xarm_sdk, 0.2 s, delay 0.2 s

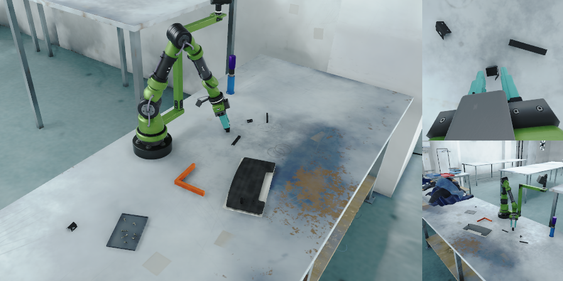R 176 307 46, 29 21 -93, 57 -82 0, 32. Camera 996 -1009 1005, -47 68 -56, 81 58 3
arm.set_servo_cartesian([176.1, 306.8, 45.6, -179.7, -21.0, 34.8])
arm.set_gripper_position(292)

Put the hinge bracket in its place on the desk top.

arm.set_servo_cartesian([175.7, 306.2, 35.3, -179.7, -21.1, 34.9])
arm.set_gripper_position(3)
